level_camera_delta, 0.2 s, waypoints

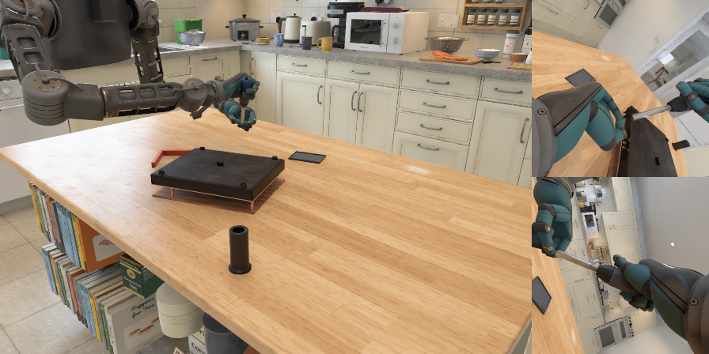R -14 279 1286, 89 45 11, 20 -58 79, 0, tips 64 97 78, 21 35 78, 6 29 63, -11 32 66. L -81 386 1384, -2 27 -96, -98 -20 -3, 0, tips 18 -40 106, 19 -52 108, 6 -44 68, -10 -41 61. Base. Camera 521, 0 38 92, 100 1 0

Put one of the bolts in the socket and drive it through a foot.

R500499500500500500500t501499502i500500495m499503495r500501496 L500497496505501500500t501492496i502507496m500500497r500499497 B500500500
